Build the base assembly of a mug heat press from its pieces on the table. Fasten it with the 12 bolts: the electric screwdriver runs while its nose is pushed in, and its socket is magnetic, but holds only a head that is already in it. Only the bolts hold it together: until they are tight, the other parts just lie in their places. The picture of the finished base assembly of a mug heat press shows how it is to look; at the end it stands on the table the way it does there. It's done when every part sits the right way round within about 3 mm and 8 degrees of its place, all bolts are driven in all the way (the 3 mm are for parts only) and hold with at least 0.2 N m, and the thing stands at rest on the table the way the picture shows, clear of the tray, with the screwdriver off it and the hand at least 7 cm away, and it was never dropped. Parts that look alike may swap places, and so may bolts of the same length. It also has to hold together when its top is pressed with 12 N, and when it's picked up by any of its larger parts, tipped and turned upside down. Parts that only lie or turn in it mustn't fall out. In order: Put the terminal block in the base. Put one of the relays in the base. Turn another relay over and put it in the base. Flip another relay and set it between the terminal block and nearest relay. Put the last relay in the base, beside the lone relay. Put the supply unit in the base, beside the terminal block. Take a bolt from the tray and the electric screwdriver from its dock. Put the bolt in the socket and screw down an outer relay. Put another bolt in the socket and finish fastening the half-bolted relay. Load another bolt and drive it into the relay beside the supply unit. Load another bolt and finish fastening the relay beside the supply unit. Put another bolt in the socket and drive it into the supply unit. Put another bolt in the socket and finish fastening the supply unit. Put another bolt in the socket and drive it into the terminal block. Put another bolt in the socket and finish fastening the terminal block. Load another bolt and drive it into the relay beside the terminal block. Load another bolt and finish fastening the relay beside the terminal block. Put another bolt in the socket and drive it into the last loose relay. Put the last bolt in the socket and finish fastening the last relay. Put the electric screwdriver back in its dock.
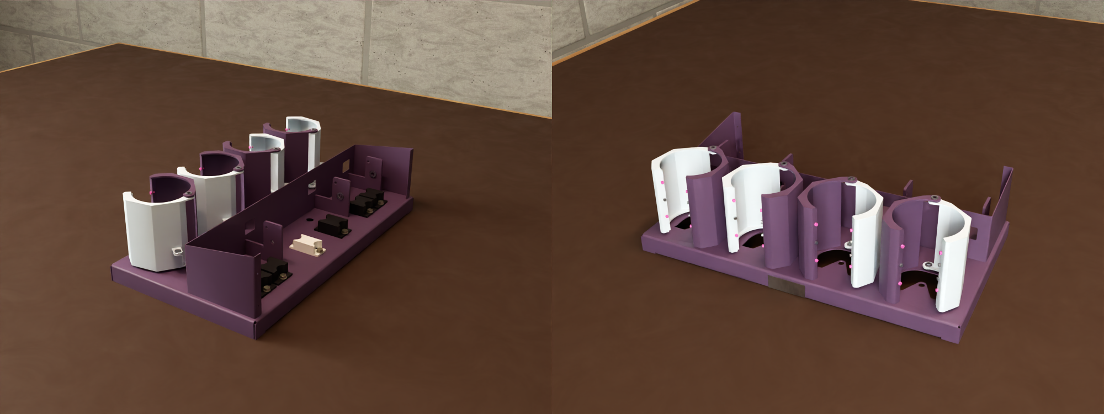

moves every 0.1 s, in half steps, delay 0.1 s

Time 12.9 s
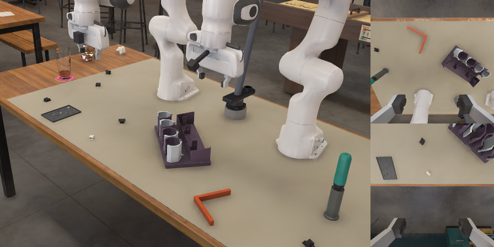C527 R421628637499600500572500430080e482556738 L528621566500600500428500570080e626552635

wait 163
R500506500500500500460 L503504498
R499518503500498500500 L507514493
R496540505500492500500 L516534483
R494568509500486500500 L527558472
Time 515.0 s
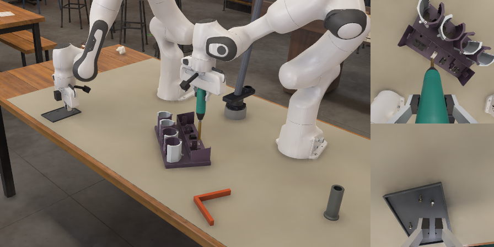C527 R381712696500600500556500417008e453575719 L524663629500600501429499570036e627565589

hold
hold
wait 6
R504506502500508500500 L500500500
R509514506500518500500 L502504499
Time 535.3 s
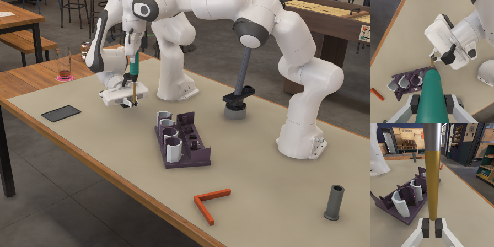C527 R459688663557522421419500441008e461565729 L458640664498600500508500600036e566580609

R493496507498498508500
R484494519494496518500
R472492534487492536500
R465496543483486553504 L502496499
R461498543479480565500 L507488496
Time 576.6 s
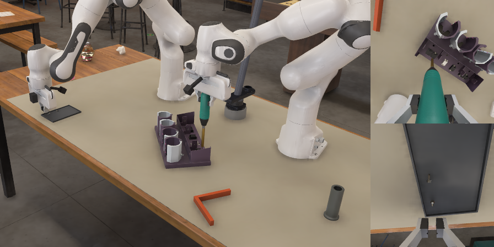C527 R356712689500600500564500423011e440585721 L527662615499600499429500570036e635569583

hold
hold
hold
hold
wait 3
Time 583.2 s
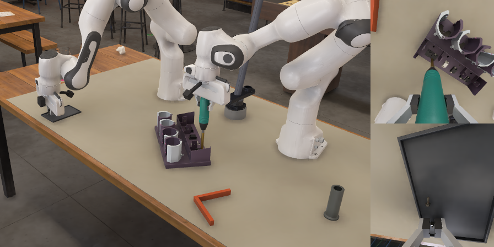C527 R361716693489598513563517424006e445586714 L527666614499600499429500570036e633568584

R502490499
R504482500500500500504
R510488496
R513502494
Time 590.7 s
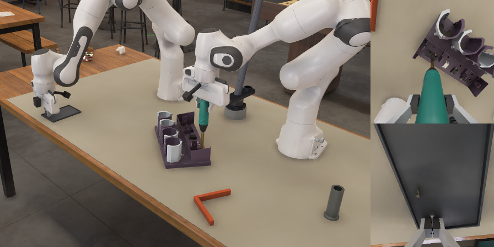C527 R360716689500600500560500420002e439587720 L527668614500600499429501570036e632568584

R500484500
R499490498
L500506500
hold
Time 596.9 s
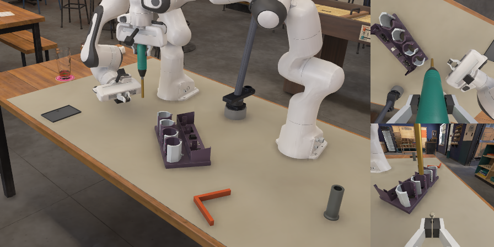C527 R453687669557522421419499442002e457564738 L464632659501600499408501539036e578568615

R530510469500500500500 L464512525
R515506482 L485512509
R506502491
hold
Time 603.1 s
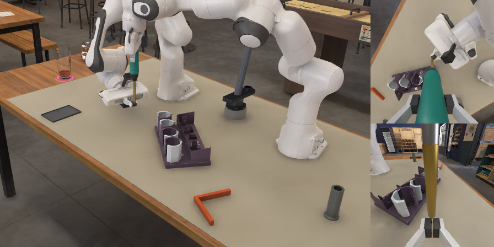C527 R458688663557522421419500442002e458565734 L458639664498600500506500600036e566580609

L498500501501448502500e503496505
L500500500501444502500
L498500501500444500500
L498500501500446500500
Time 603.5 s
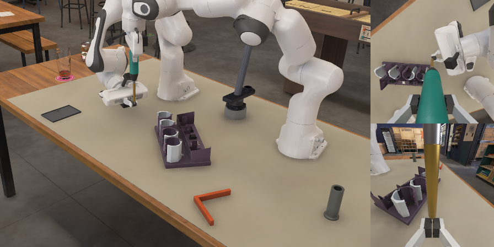C527 R458688663557522421419500442002e458565734 L458639664498600499464500593036e567578612

L500500500500446500500
L500500500500446500500
L500500500500444500500
L500502500500444500500e501496506
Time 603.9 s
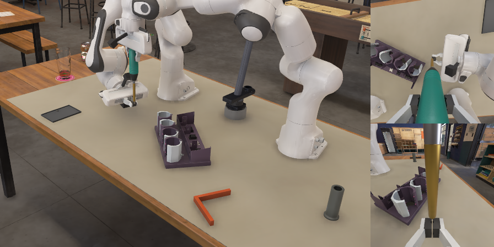C527 R458688663557522421419500442002e458565734 L458639664499600498433500574036e567577614

L500502500500446500500
L500502500500446500500
L500500500500460500500
L501502502500482500500
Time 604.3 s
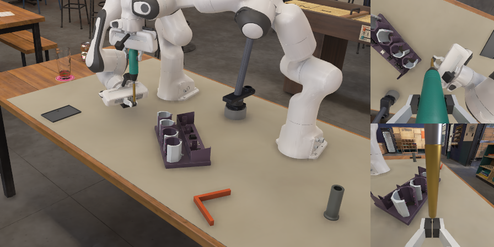C527 R458688663557522421419500442002e458565734 L458639664500600498408501539036e568576617

hold
hold
L500502500
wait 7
L500500500
L500494500
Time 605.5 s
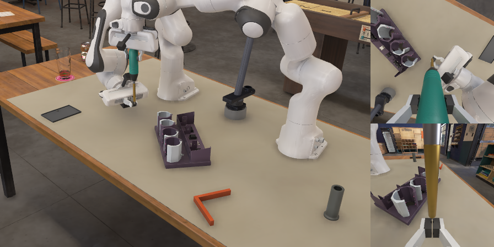C527 R458688663557522421419500442002e458565734 L458639664500600498407501538036e568576617

L500488500
L499478498
L497472499
L498472501
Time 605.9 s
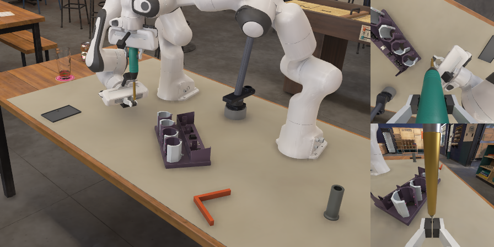C527 R458688663557522421419499442002e458565734 L458637663500600498407501538036e568575618

R500502500 L500482500
hold
L500496500
hold
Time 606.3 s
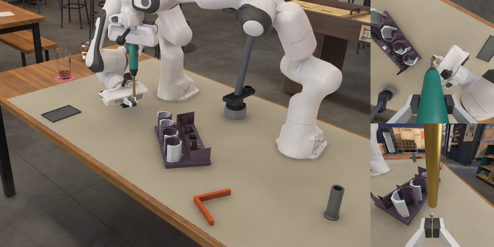C527 R458688663557522421419500442002e458565734 L458634663500600498407501538036e568575618

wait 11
L500500500
L500508500
L501518502
L501520502
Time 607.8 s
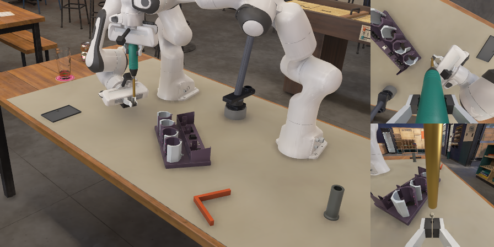C527 R458688663557522421419500442002e458565734 L457635664500600498407500538036e568575618

L501514502
L500506500
L500504500
L500504500
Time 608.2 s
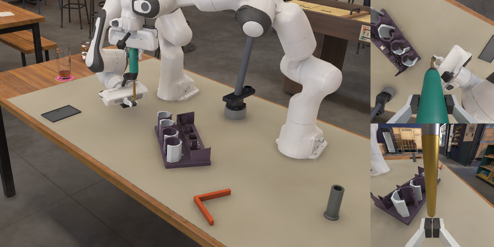C527 R458688663557522421419500442002e458565734 L458638664500600498407501538036e568575618

L500504500
hold
hold
hold
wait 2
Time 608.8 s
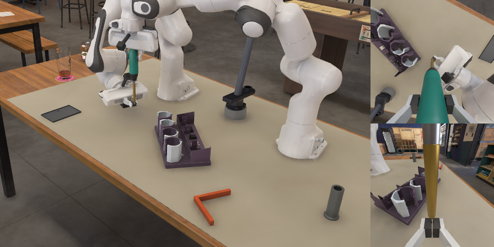C527 R458688663557522421419500442002e458565734 L458639664500600498407501538036e568575618

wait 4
L500500500501514502500e498504489
L500500500501538502500
L500500500500552500500
R500498500 L500500500500554500500
L500500500500554500500
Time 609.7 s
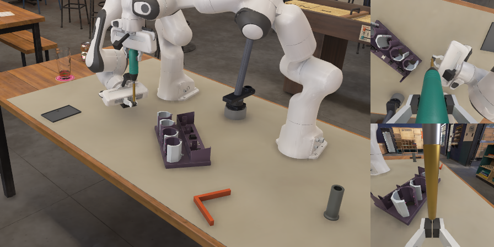C527 R458689663557522421419500442002e458565734 L458639664499600498419500559036e567576616

L499500498500556500500
L500500500500556500500
L500500500500554500500e494510483
R500500500 L500500500500554500500
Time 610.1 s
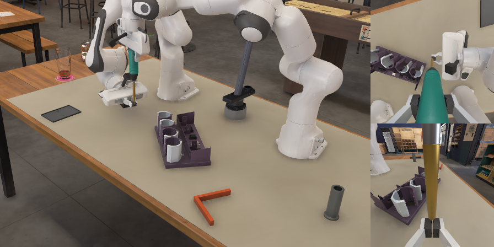C527 R458688663557522421419500442002e458565734 L458639664498600499450500587036e567577614

L499500498500554500500
R500498500 L500500500500554500500
L502500499500554500500
R500500500 L502500499500540500500
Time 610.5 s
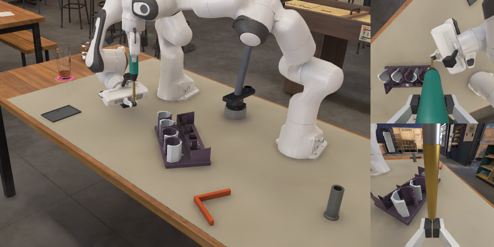C527 R458688663557522421419500442002e458565734 L458639664498600500489500599036e566579611

R500498500 L500502500500518500500
L498502501500504500500
hold
R500498500
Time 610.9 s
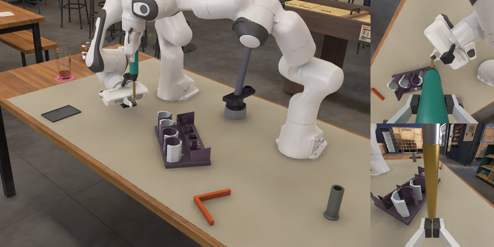C527 R458688663557522421419500442002e458565734 L458639664498600500508500600036e566580610

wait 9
L502500499
L502498499500498500500
L500498500500478500500
L500500500500456500500e500498504
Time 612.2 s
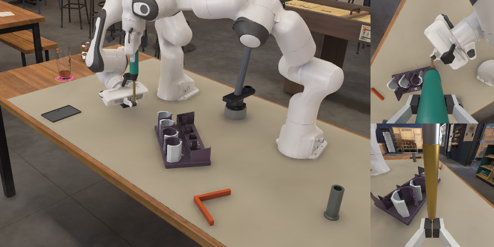C527 R458688663557522421419500442002e458565734 L458639664498600500501500600036e566579610

L500500500500446500500
L500500500500446500500
L498500501500446500500
L500500500500444500500
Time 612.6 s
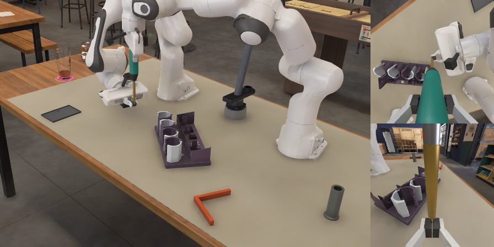C527 R458688663557522421419500442001e458565734 L458639664498600499461500592036e567578612

L500500500500444500500
L500500500500446500500
L500500500500446500500e500498507
L500500500500446500500
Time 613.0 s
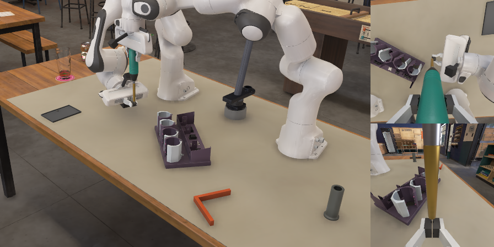C527 R458688663557522421419500442002e458565734 L458639664499600499427500568036e567577615

L500500500500446500500
L500500500500448500500
L500502500500466500500
L501502502500488500500
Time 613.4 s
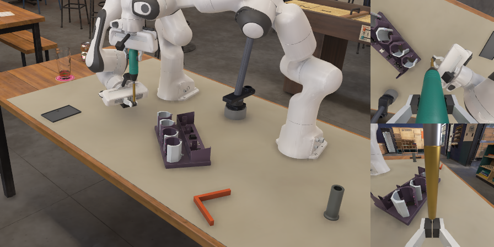C527 R458688663557522421419500442001e458565734 L458639664499600499408500540036e568576617

hold
L499502498500500500500
hold
hold
L502500499
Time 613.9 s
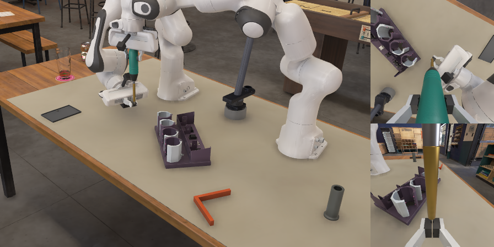C527 R458688663557522421419500442002e458565734 L458639664500600499407500538036e568576617

hold
hold
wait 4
L499498498500510500500
L499498498500532500500
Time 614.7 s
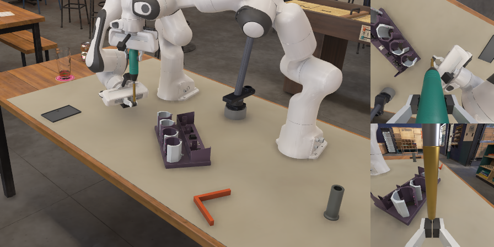C527 R458688663557522421419500442002e458565734 L458639664499600499407500538036e568575617

L500500500500550500500
L501500502500556500500e496508486
L501500502498556501500
L500500500500554500500
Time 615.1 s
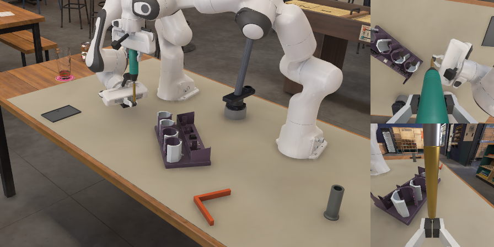C527 R458688663557522421419500442002e458565734 L458639664499600499428500569036e568577614

L498500501500554500500
L498500501500554500500
L500500500500556500500e494510483
L500500500500556500500
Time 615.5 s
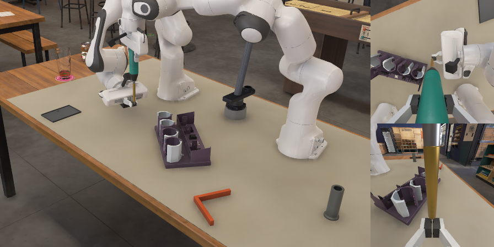C527 R458688663557522421419500442002e458565734 L458639664499600499457500590036e567578613

L500500500500554500500
L500500500500554500500
L499502498501544502500
L500502500500522500500
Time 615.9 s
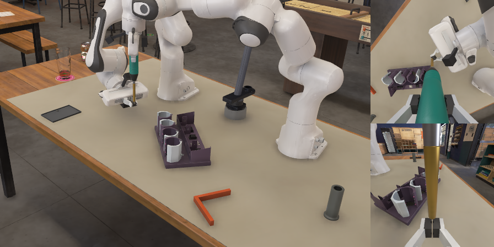C527 R458688663557522421419500442002e458565734 L458639664498600500498500600036e566580610

L500502500
hold
hold
hold
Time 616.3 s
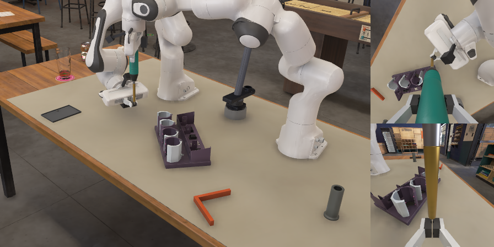C527 R458688663557522421419500442002e458565734 L458640664498600500507500600036e566580610

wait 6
L500496500
L500490500
L500488500500488500500
L498486501501474502500
L500488500500456500500e503494505
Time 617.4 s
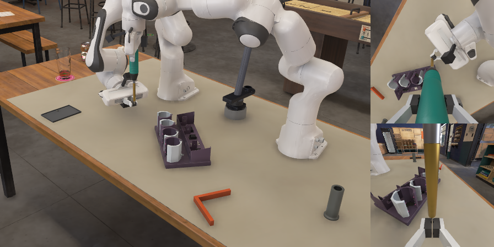C527 R458688663557522421419499442002e458565734 L458638664498600500501500600036e566579611

L502490499500440500500
L501492502500432500500
L501490502500430500500
L500490500500428500500
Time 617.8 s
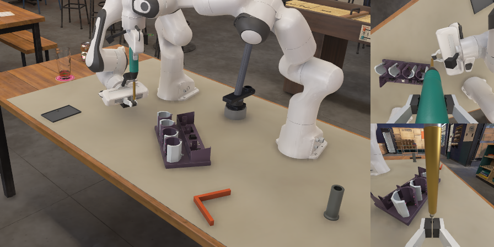C527 R458688663557522421419500442002e458565734 L458637664498600499463500593036e567578612

R500502500 L499488498500428500500e504492514
L500488500500432500500
L500490500500438500500
L500490500500452500500
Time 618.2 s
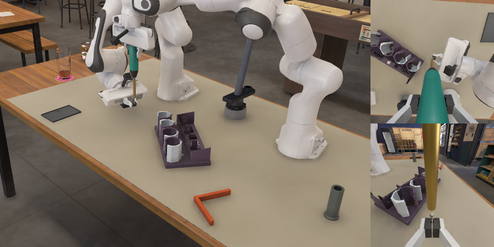C527 R458689663557522421419500442002e458565734 L458635663499600499421500561036e568576616

L500492500500470500500
L500494500500486500500
hold
L501498497498498501500
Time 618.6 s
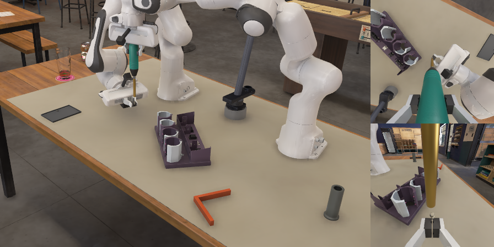C527 R458688663557522421419500442002e458565734 L458634664500600499408500539036e569575618

hold
L500498500
hold
hold
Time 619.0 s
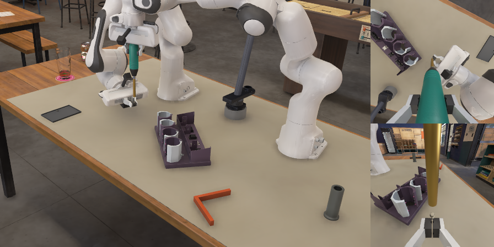C527 R458688663557522421419500442002e458565734 L458634663499600498408500538036e569574618

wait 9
L500502500
L501512502
L501520502
L501518502
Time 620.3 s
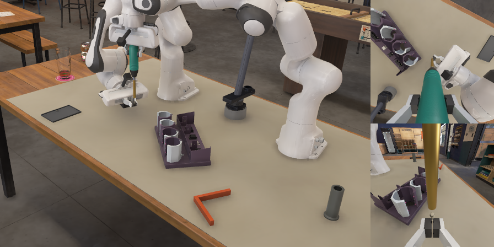C527 R458688663557522421419500442002e458565734 L458636664499600498408500538036e569574618

L500512500
R500498500 L500506500
L500504500
L498502501
